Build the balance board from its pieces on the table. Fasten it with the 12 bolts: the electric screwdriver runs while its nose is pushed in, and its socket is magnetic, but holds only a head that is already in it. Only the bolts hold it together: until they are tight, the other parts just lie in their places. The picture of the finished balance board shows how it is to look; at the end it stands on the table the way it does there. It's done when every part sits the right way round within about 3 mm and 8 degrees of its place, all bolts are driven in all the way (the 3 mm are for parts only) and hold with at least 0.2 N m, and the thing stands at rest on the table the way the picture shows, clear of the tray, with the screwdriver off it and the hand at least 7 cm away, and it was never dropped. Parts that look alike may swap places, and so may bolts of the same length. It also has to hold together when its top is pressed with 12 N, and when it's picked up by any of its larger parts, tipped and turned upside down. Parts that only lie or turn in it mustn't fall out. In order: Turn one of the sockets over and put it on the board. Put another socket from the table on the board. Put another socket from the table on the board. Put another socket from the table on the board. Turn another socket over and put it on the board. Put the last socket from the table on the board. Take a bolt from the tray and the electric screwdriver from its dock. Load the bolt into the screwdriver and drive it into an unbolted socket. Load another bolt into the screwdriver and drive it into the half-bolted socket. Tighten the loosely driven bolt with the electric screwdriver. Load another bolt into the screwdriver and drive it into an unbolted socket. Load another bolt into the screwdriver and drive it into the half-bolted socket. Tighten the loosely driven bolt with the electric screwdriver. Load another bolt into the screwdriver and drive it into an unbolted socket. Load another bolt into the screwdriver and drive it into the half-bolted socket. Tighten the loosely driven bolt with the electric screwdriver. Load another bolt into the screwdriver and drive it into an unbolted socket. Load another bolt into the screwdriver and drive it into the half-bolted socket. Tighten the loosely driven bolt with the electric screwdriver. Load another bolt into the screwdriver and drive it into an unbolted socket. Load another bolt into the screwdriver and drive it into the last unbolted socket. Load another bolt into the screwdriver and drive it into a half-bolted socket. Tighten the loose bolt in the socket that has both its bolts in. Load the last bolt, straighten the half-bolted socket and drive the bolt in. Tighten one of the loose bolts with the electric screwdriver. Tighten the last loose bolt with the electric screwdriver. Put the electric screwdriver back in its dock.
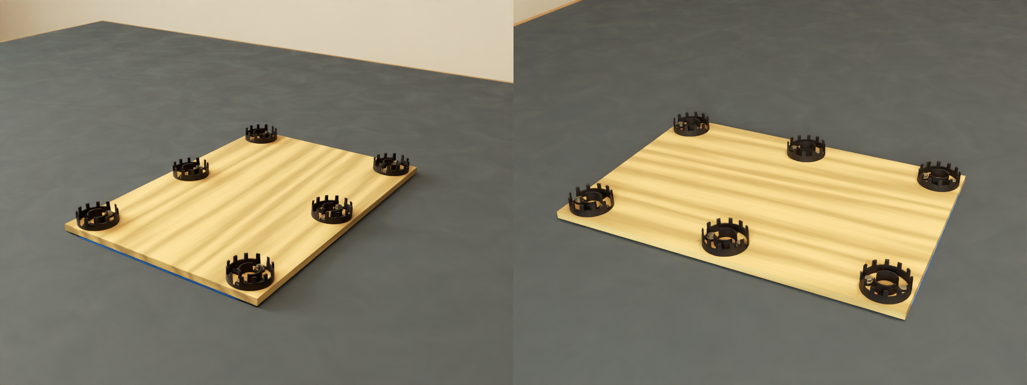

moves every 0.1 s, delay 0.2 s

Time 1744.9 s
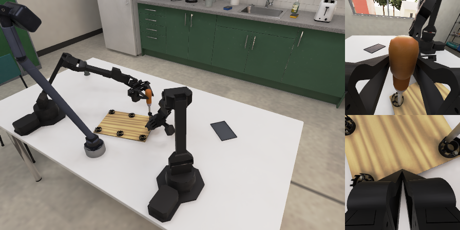C538 R469714488455584530555500583000 L474678506572523434433498426037

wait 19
L501484499
hold
hold
hold
hold
hold
hold
hold
hold
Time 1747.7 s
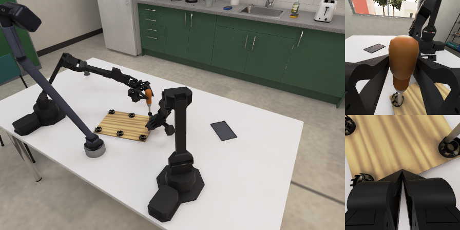C538 R469714488455584530555500583000 L473678506572523434433498426037

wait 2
L501485499
L500489498500501498500
L499494498
L499499497500501499500
L498504497501501500500
L497509498501500501500
L496512498501501502500
hold
L497511498
hold
L498510498
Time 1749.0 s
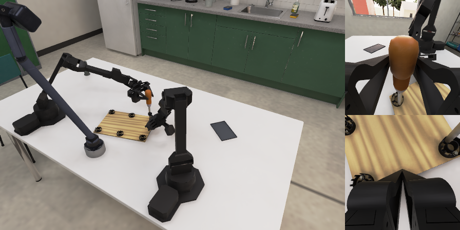C538 R469714488455584530555500583000 L473679506572523434433498426037

hold
hold
hold
hold
L498509499
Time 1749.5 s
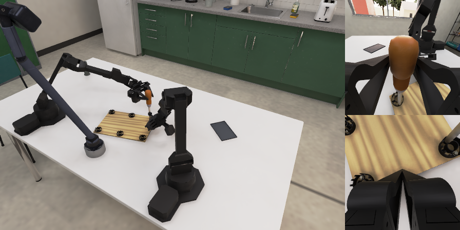C538 R469714488455584530555500583000 L473679506572523434432498426037

hold
hold
L498509498
hold
L497509499
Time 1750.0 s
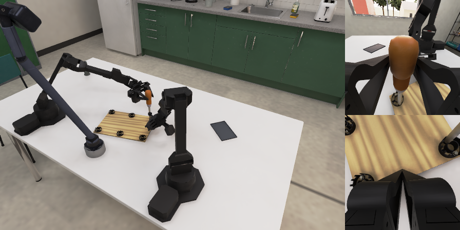C538 R469714488455584530555500583000 L473679506572523434432498426037

hold
hold
hold
hold
L497510499
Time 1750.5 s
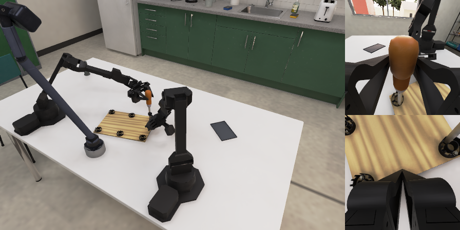C538 R469714488455584530555500583000 L473679506571523434432498426037

hold
hold
L497510499
hold
L497510499
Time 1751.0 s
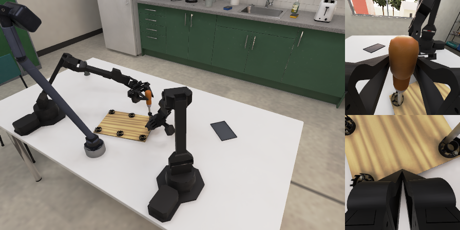C538 R469714488455584530555500583000 L473679506571523434432498426037

hold
hold
L497511499
hold
hold
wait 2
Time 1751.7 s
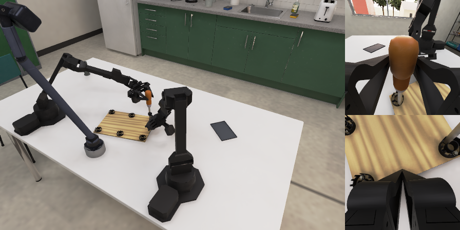C538 R469714488455584530555500583000 L473680506571523434432498426037

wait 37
L498502499501500501500
L500483498501500498500
L501469498501500495500
L502462498500500494500
L502458498
L502452499499500493500
L501446500
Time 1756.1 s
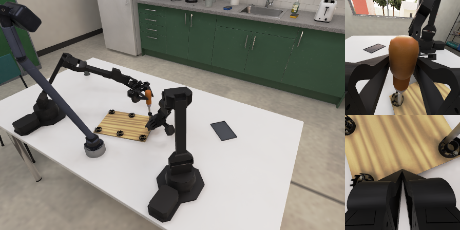C538 R469714488455584530555500583000 L473679505572523434432499426037

L500440500
L500437500
L500442499499500491500
L500449498
hold
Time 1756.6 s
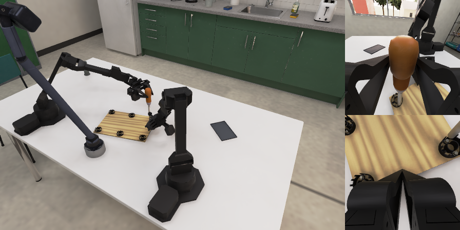C538 R469714488455584530555500583000 L473675505572523434433497426037

hold
hold
hold
hold
hold
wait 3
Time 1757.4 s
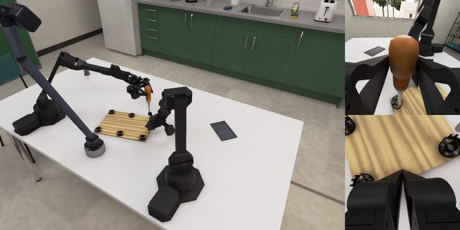C538 R469714488455584530555500583000 L473672505572522434433498426037

hold
hold
hold
hold
hold
hold
hold
hold
hold
hold
hold
hold
hold
hold
hold
L500460499
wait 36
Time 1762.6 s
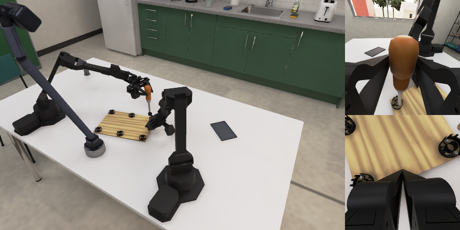C538 R469714488455584530555500583000 L473671505572522434433499426037

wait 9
L502467499500500494500
L505475500499500495500
L509478500499500496500
L514479501
L518482500500500497500
L520480500
L518479499
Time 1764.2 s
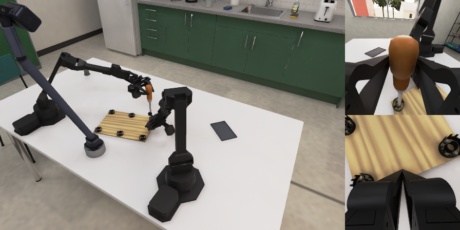C538 R469714488455584530555500583000 L475671506572522434433498426037

L514481496500500496500
L509485494
L505489493499500497500
L502489493
L502487495
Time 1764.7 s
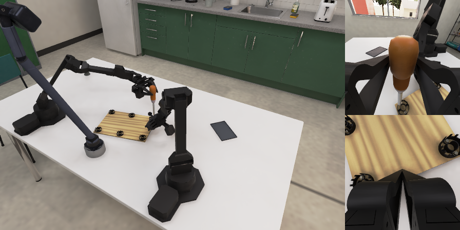C538 R469714488455584530555500583000 L480673506572524435433498426037

hold
hold
hold
L501484497
hold
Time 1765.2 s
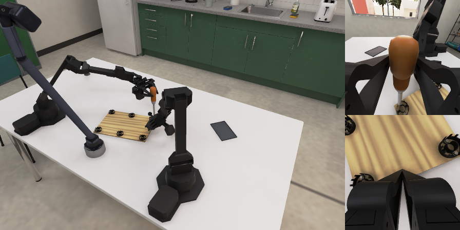C538 R469714488455584530555500583000 L481673505572523435433498426037

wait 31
L501484497
L501487496
L500490494
L499493493
L499493492
L499491493
L500489496
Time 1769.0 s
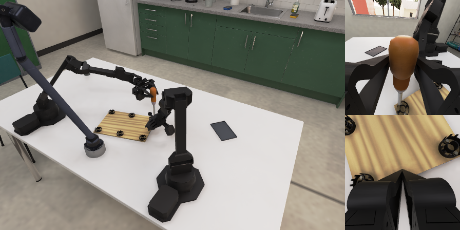C538 R469714488455584530555500583000 L480675505572523435433499426037

L500488498
hold
L500487499
hold
hold
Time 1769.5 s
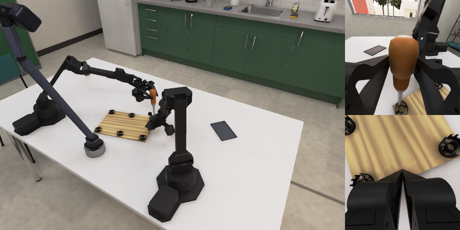C538 R469714488455584530555500583000 L480676504572523435433499426037

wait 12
L500486500
L500487500
hold
L501487501
hold
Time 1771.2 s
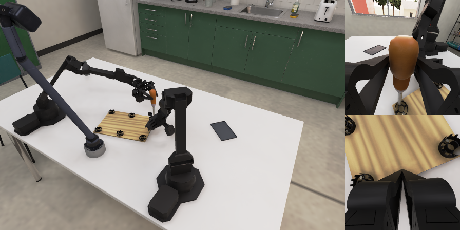C538 R469714488455584530555500583000 L480677504572523435433499426037

hold
L501485500
hold
L502485500
hold
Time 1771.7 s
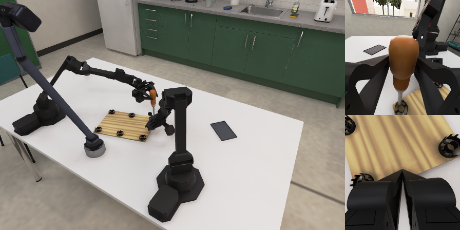C538 R469714488455584530555500583000 L480678504572523435433498426037

hold
hold
hold
hold
hold
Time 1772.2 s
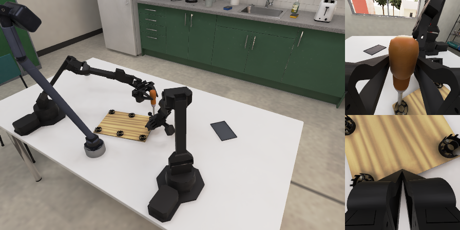C538 R469714488455584530555500583000 L480678504572523435433498426037

hold
hold
hold
hold
hold
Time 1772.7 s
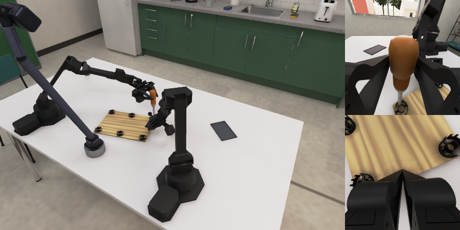C538 R469714488455584530555500583000 L480678504572523435433498426037

L502485499
L501488500500500498500
L500493501
L499498501500500499500
L499504501501500500500
